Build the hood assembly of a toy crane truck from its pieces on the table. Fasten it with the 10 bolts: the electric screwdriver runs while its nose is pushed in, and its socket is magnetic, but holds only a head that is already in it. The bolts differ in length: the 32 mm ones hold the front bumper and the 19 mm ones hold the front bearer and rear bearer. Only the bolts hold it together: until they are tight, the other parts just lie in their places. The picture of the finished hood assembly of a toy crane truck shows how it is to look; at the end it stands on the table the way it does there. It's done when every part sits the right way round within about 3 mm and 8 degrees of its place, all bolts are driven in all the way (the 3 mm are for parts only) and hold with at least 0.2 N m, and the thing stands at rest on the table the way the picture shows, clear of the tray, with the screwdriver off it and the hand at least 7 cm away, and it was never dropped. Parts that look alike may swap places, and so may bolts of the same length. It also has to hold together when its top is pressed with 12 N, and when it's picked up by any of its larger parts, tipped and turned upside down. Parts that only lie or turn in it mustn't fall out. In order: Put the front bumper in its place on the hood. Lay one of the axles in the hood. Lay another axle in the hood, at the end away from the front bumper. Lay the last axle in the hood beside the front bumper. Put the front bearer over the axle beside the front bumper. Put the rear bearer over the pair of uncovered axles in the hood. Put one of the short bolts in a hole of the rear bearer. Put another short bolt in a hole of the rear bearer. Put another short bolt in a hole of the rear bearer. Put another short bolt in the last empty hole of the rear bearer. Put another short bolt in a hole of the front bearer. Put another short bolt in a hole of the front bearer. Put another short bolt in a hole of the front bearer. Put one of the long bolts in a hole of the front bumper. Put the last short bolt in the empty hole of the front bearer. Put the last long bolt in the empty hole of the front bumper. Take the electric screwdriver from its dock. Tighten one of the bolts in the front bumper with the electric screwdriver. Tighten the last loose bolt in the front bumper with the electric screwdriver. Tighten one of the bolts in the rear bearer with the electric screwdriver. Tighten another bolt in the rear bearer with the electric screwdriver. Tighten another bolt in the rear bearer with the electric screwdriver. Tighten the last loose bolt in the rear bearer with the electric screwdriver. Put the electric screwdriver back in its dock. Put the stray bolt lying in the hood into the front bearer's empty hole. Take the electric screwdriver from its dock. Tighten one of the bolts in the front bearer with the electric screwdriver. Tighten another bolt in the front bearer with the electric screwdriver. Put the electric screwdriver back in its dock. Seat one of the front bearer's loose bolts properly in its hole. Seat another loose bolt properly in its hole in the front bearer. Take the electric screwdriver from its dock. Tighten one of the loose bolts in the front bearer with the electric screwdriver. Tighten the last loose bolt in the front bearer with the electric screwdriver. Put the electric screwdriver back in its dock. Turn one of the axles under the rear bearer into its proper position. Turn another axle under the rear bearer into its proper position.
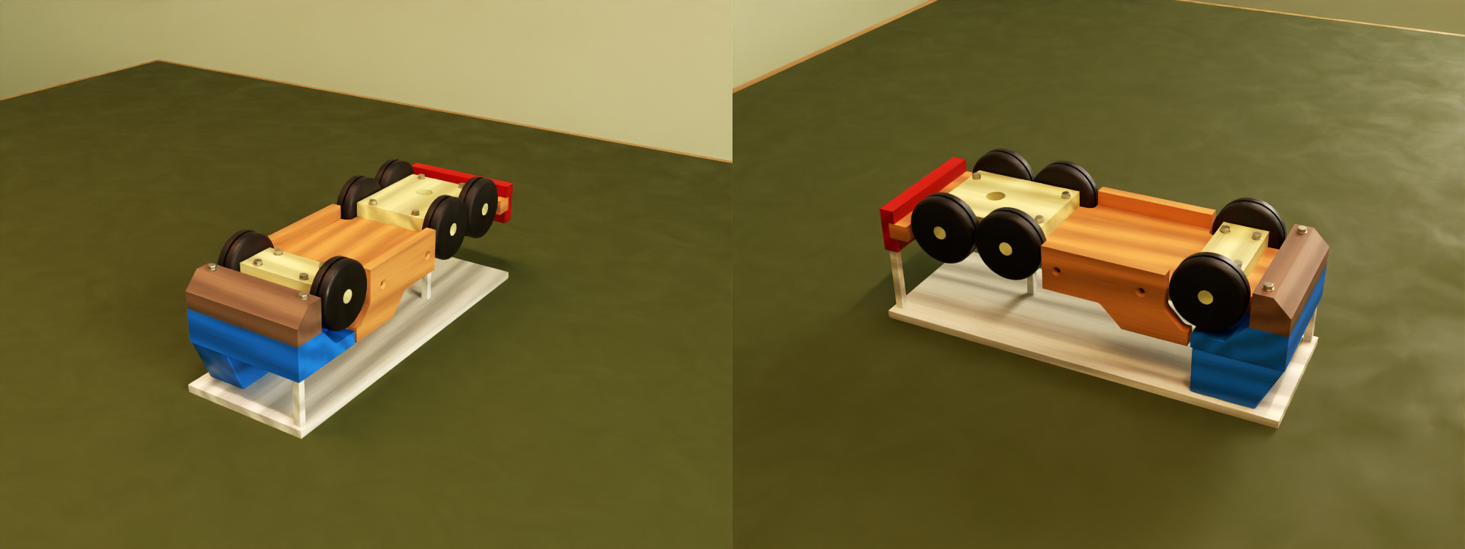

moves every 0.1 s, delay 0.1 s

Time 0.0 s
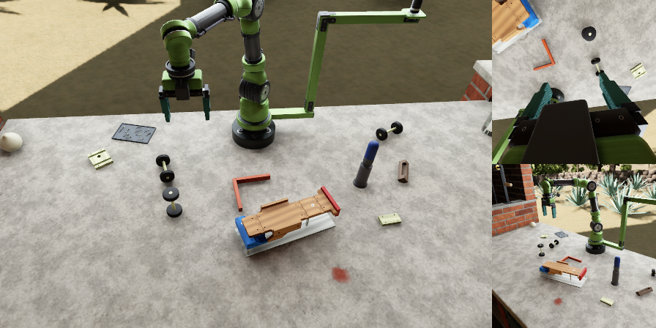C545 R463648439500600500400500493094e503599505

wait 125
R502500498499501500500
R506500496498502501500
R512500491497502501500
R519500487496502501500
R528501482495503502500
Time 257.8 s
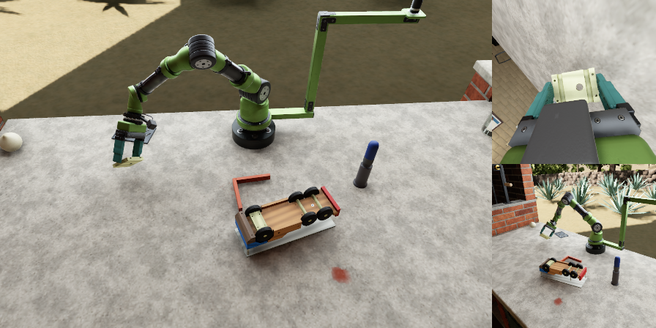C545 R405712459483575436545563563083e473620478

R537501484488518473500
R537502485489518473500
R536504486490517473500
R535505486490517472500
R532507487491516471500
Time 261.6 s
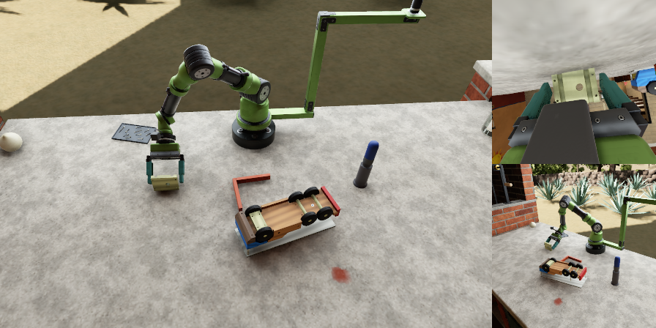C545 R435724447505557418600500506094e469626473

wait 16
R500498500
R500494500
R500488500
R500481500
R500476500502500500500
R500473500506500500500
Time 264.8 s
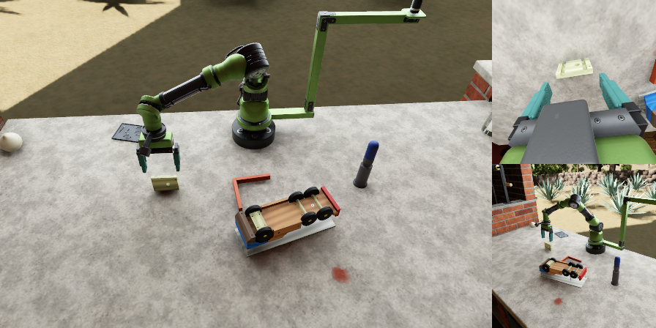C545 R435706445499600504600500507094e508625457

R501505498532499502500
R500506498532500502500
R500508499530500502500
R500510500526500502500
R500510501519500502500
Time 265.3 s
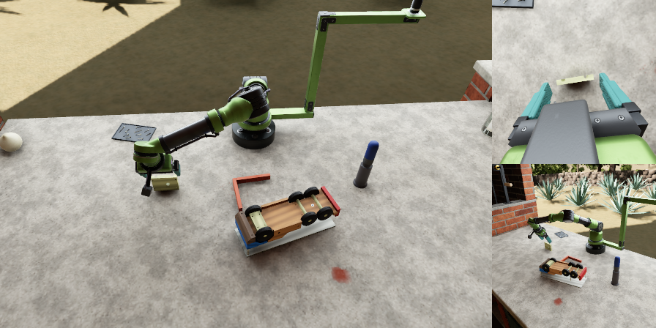C545 R435709444496582557600500507094e505647444

R500509501512500501500
R500506501507500500500
hold
hold
hold
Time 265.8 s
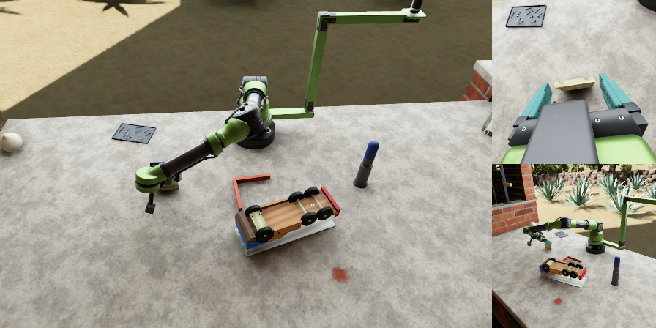C545 R435712444495571570600500507094e504653442

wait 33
R500501500
R500503500
R499508500
R499515500
R500520500
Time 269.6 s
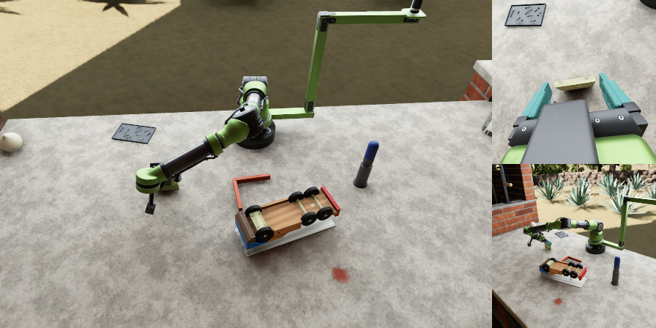C545 R435714444495571570600500507094e503655442

R500521500
R500519500
R500513500
R500508500
hold
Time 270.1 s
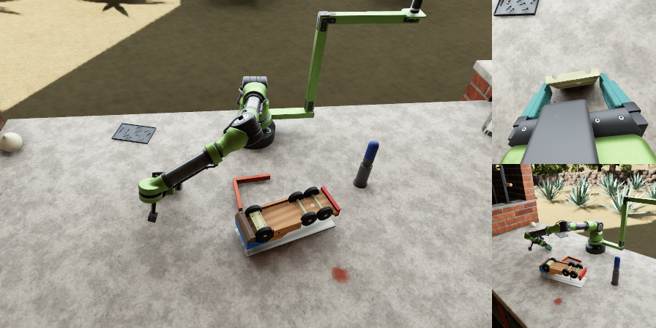C545 R435723444495571570600500507094e503659441

R500501500
R500500500500500500460
R500500500500500500460
R500500500500500500460
hold
R500500500500500500460
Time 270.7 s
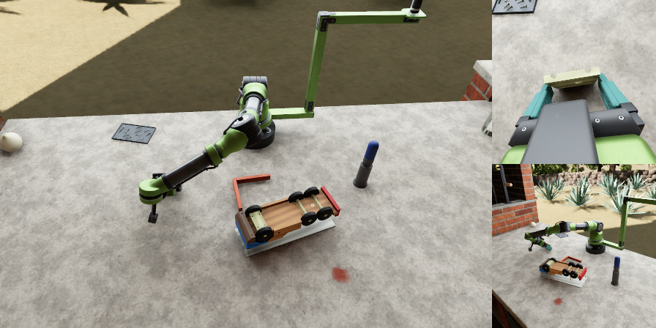C545 R435724445495571570600500507084e503660441

R500500500500500500490
R500500500500500500490
R500500500500500500490
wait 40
R500499500
R500496500
R500492499
R504486495497498498500
R510481490494496496500
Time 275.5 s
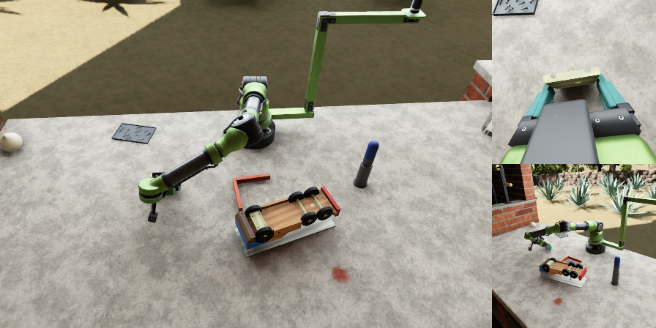C545 R435722444495571570600500507083e503659441

R518479480489493493500
R525480471484490490500
R531482466481489489500
R535485463480489489500
R537487461479489490500
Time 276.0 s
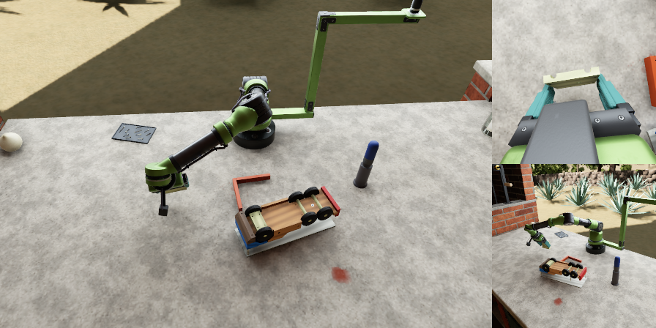C545 R447711431498588548596489525083e511640448

R538487462479490490500e517475516
R539487463480490491500
R539487464480491492500
R540486465480492492500
R540484466480493493500
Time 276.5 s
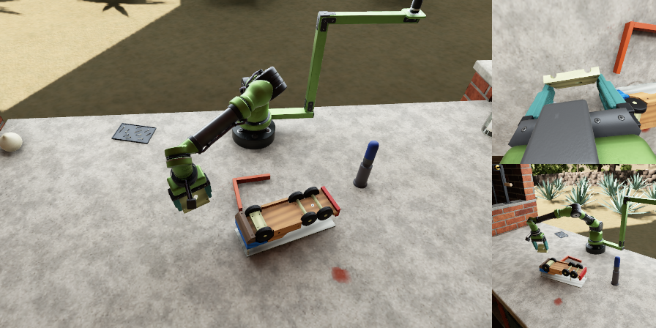C545 R466705412506599516588487545083e518630454

R541483468481493493500
R543482470481494493500
R543481471481495494500
R543479473481497494500
R544478476481498494500
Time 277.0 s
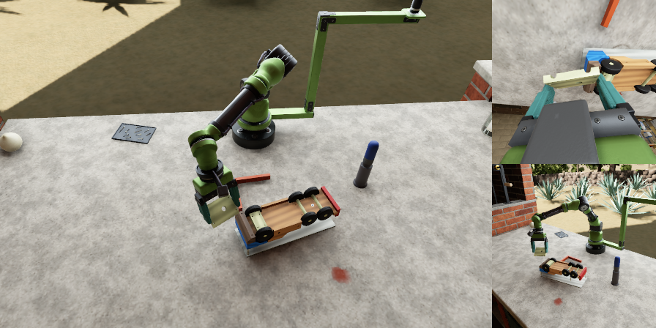C545 R491695394520596478580497559083e526618467

R545477478481498494500
R545476482482499494500e512486525
R545475485482501494500
R546475490483503494500
R547477495484504493500
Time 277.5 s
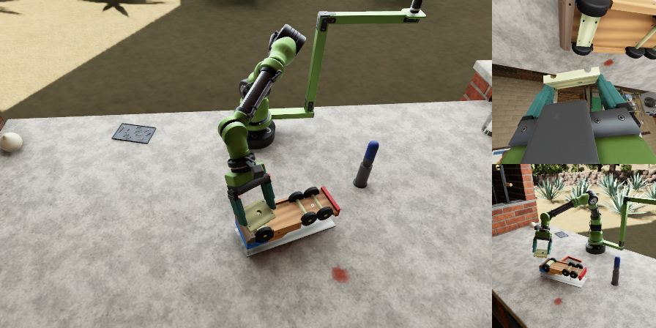C545 R515682384529580448580509559083e532610481

R547481503486506493500
R546487511488508493500
R541498521493509493500e487485536
R536509530498509494500e475486530
R529518534502507495500e472489521
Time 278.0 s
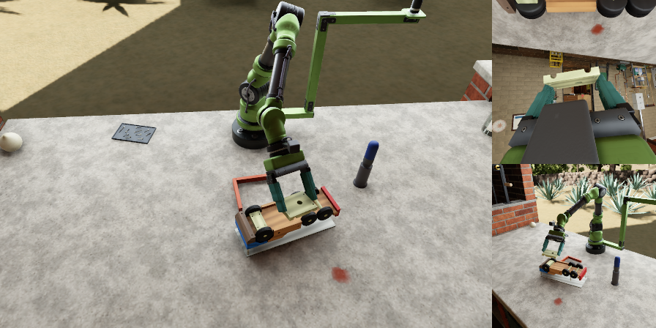C545 R539676389530564429589509545083e527602500

R523525535504506497500
R517530533505505498500
R514532531506503499500e502500503
R509531525506502499500
R507528519504501499500e514503497
